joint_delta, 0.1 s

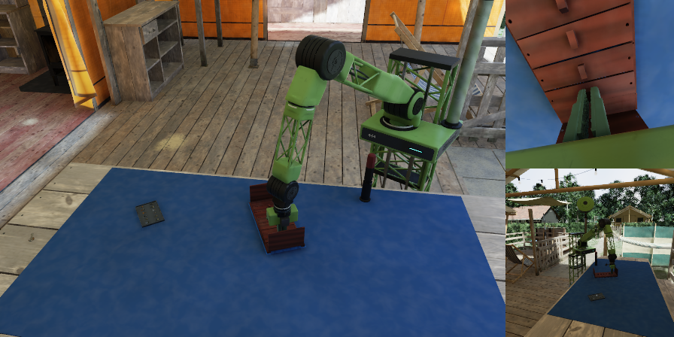R joints 7 56 109 -1 15 -61, 815 -99 16, 0 0 -100, -81 58 0, 7. Torso joints 727. Base. Camera 1715 582 1097, -61 -56 -56, -66 75 -3

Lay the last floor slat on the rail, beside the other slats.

R500503499500498500493 B500500500
